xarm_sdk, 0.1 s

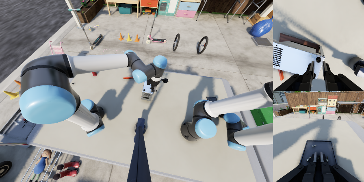R 348 -679 24, 87 14 -47, 15 -99 0, 6. L 294 -47 217, -1 0 -100, -97 -26 0, 22. Camera -95 12 846, 48 9 -87, 18 -98 0
right.set_servo_cartesian([347.6, -679.1, 24.4, -180.0, -62.2, 8.8])
right.set_gripper_position(64)
left.set_servo_cartesian([293.6, -47.1, 216.7, 179.7, 0.2, -75.2])
left.set_gripper_position(216)

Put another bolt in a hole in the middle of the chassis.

right.set_servo_cartesian([348.8, -678.7, 30.5, -179.8, -61.9, 8.7])
right.set_gripper_position(67)
left.set_servo_cartesian([295.4, -39.4, 216.7, 179.8, 0.2, -75.2])
left.set_gripper_position(495)
